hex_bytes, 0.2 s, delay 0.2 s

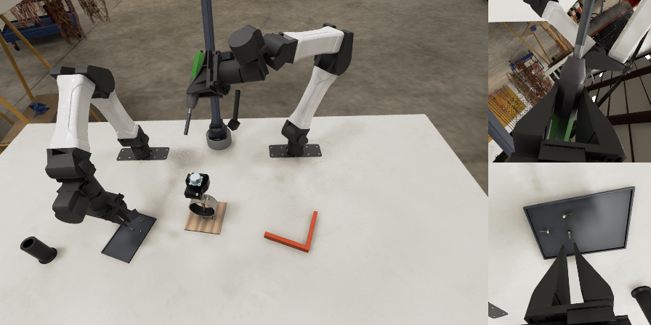R -376 670 367, 0 100 0, -29 0 -96, 13. L -148 380 590, -93 25 28, -37 -73 -58, 30. Camera 717, -3 75 66, 100 3 0

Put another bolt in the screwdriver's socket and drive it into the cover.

8078198297E7807808D39800800800800800800BAF
